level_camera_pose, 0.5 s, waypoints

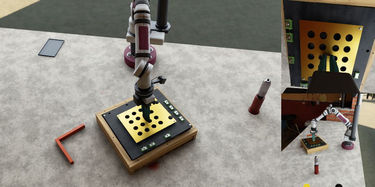R 23 870 682, 6 100 -3, -52 5 85, 7. Camera 966, 0 73 68, 100 0 0
R506718421506600497448505585007

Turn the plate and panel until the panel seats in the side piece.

R505718421506600497448505585000
